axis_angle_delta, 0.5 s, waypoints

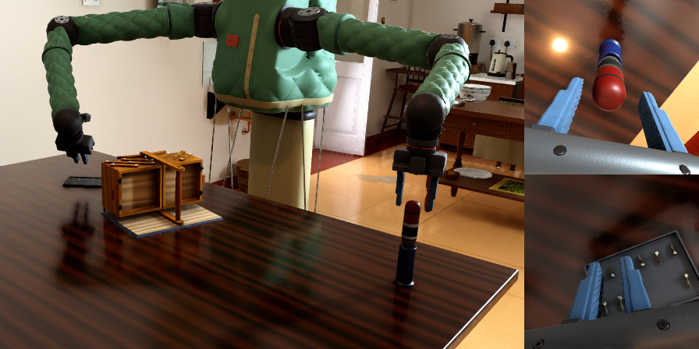R 683 -247 80, -53 -41 -75, -55 83 -7, 20. L 650 925 202, 0 0 -100, -26 97 0, 59. Camera 1955 1449 631, -78 -57 -27, -60 80 5

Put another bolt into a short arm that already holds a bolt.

right position: -0.1 -1.7 -4.1; rotation: 0.49 0.39 0.78 6.4
left position: 0.0 0.0 0.0
